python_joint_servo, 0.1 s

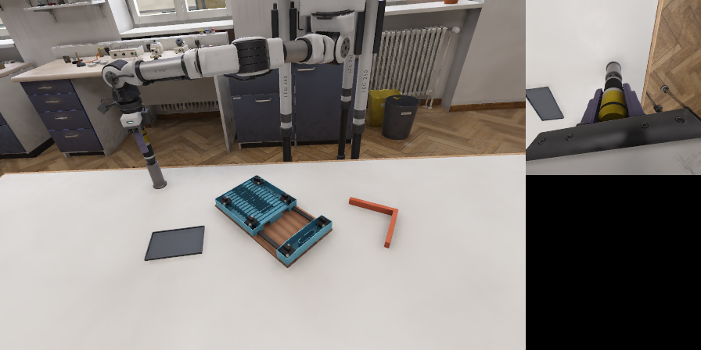R joints 37 98 100 59 78 85 -18, 508 -607 160, 0 -1 -100, -97 -23 0, 33. Torso joints 636. Base. Camera 1264 -155 573, -81 -9 -58, -5 100 -8
arm.servo_j([0.650, 1.718, 1.751, 1.025, 1.354, 1.486, -0.317])
arm.gripper.move(0.033)
torso.move(0.636)
base.move(0.000, 0.000, 0.000)

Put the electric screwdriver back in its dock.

arm.servo_j([0.649, 1.711, 1.754, 1.028, 1.359, 1.478, -0.318])
arm.gripper.move(0.024)
